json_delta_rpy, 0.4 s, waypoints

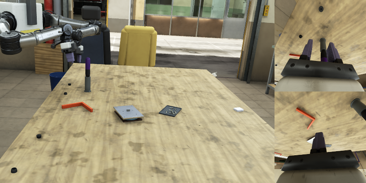R 499 -175 257, 24 0 -97, -16 99 -4, 0. L 396 60 196, 0 0 -100, 56 83 0, 44. Base. Camera 1382 -1686 633, -28 91 -31, 95 31 6

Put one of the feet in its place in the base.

{"right": {"position": {"x": 0.0, "y": -0.1, "z": 0.0}, "rotation": {"roll": -0.1, "pitch": 0.0, "yaw": 0.0}}, "left": {"position": {"x": -57.8, "y": 28.1, "z": -132.8}, "rotation": {"roll": 0.0, "pitch": 0.0, "yaw": -11.1}, "grip": 0.40}, "base": {"forward": 0.2, "left": 0.1, "turn_left": 0.0}}
